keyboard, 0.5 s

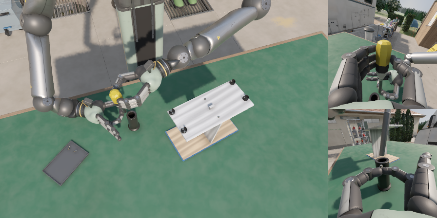R -138 783 412, 99 -3 -14, -14 0 -99, 0, tips 0 -8 128, 23 90 139, 0 4 130, -23 90 139. L -126 607 382, -80 14 -58, -60 -14 79, 26, tips 0 24 145, 23 -20 146, 0 -20 146, -23 -20 147. Base. Camera 1634, 2 87 49, 100 -2 0

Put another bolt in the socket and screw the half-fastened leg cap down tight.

R> d4 thumb 0 2 0 middle 0 -1 -1 L> x15
